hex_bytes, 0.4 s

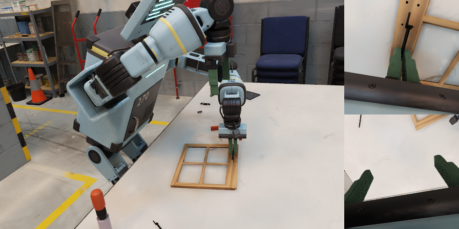R 104 302 835, 0 100 0, 41 0 91, 110. L 178 719 1126, 0 100 1, -97 0 23, 5. Base. Camera 755, -5 42 91, 99 11 0

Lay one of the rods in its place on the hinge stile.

8008008008008008000007F480184F800800800F4D800800800
